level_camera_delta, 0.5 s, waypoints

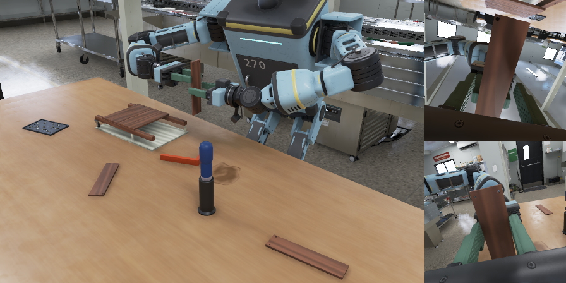R -64 370 1222, 81 1 -58, -58 0 -81, 42. L -46 403 1209, -81 1 58, -58 0 -81, 60. Base. Camera 619, 0 44 90, 100 0 0

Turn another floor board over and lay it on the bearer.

R500500500500500500492 L557500458500500500500 B500500500
